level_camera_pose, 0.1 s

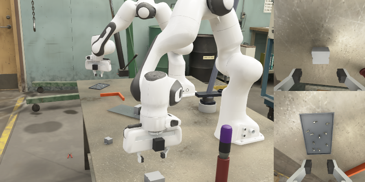R -270 490 2137, 1 100 0, 90 -1 -44, 30. L 59 489 917, 0 100 0, 92 0 39, 70. Camera 1346, 0 27 96, 100 -1 0
R432623784501600500590499456030 L515622479500600500592500539070

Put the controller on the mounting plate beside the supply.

L516630479500600500592500540070
